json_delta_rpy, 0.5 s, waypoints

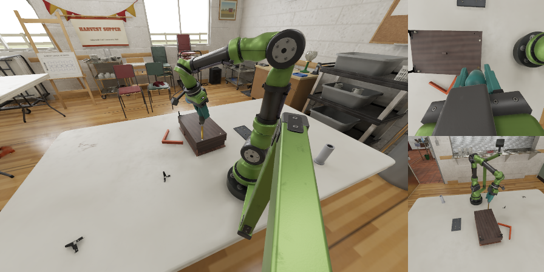R 260 -110 252, -18 -34 -92, -89 46 0, 39. Camera 16 421 561, 33 -73 -60, -91 -41 0

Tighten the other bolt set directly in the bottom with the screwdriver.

{"arm": {"position": {"x": -3.4, "y": -7.1, "z": 24.3}, "rotation": {"roll": 0.2, "pitch": 0.1, "yaw": -0.1}, "grip": 0.30}}
